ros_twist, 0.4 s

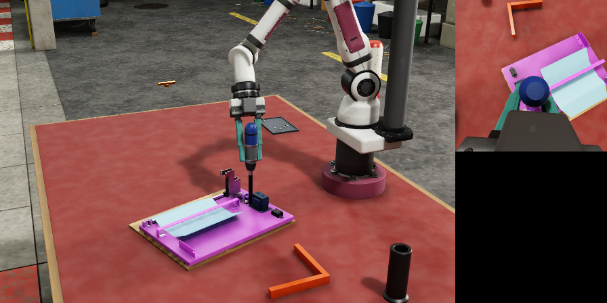R 318 43 915, 10 45 -88, 98 -22 0, 29. Camera 795 1218 1456, -31 -87 -38, -94 34 -2

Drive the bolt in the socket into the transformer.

twist: {linear: {x: 0.006, y: -0.003, z: 0.000}, angular: {x: 0.00, y: 0.00, z: 0.00}}
gripper: {position: 0.000}
